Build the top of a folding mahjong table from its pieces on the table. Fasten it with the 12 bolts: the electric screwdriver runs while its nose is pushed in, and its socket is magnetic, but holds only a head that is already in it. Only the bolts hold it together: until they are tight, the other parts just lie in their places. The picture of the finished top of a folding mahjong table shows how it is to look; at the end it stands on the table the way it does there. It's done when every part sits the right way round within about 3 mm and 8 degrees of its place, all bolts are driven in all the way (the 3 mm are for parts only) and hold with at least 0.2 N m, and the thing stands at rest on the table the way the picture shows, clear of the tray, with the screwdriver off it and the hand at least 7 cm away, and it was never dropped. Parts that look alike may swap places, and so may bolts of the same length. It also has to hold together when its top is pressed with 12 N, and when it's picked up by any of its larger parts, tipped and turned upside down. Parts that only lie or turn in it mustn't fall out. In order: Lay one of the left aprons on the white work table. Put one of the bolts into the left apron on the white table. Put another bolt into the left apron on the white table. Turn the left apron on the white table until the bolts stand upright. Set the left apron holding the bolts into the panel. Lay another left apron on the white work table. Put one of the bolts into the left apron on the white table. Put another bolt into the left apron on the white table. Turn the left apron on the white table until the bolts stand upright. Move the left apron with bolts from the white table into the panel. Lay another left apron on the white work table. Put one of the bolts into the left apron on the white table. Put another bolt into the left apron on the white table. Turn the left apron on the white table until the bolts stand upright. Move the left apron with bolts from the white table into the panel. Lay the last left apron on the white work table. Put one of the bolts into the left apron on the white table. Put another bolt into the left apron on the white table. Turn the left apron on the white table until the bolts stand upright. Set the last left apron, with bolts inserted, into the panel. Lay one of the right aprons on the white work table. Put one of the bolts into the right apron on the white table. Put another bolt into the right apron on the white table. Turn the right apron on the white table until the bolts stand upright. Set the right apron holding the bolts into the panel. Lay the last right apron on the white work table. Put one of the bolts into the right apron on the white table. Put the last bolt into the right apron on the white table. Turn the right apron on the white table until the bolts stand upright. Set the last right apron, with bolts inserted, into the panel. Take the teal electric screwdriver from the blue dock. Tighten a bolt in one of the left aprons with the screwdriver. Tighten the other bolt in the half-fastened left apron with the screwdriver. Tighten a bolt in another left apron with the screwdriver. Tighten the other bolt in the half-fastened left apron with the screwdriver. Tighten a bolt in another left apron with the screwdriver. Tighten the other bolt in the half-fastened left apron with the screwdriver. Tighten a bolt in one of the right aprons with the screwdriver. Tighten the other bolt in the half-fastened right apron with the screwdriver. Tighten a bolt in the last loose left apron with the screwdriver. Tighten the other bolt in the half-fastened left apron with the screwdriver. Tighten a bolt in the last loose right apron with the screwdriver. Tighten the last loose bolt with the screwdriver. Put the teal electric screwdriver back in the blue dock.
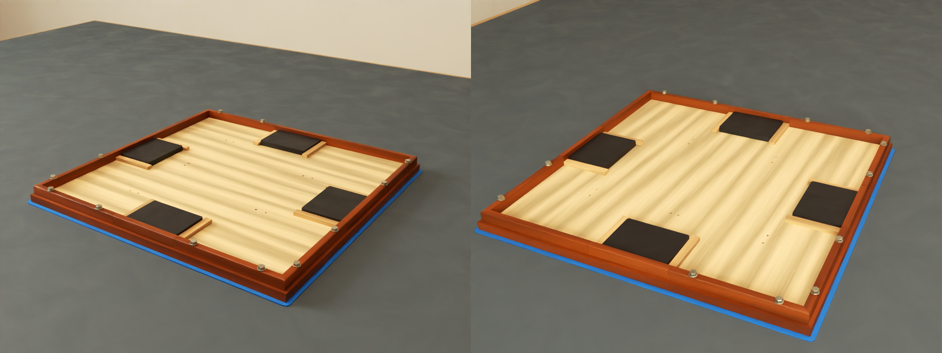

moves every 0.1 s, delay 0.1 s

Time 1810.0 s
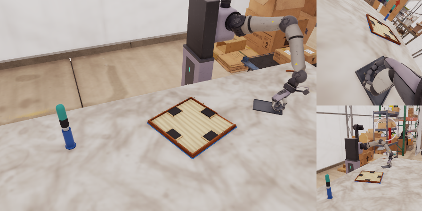C537 R660721538510597476401509494000t515534590i516545591m506537557r492535550e673633612

Ri500495497m500500498
Rt500506497m500500498r500501498
hold
Rt501506497m500501498
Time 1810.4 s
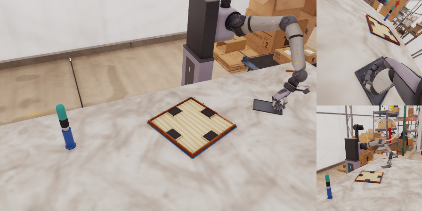C537 R660720538510597476401509494000t515534590i516545591m506537554r492536548e673632612

hold
Ri501494497
hold
hold
hold
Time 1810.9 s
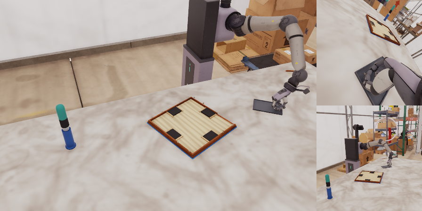C537 R660720538510597476401509494000t515534590i516544591m506538553r492536547e673632612

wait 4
R500497502t501505498i501496497
R501494503500499500500t501504498
R504492508500493500500i501497498m500500501
R508492517501485500500t500503499
R512494525501477501500t500502499m500499502r500499501
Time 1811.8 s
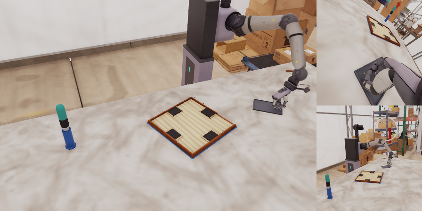C537 R661718540512597477401509487000t515534590i516544591m506538553r492536547e674629615

R516497530501473501500i500498498
R517499532501471501500m500499502r500499502
R517499533501470501500
R517499534501470502500i500498499
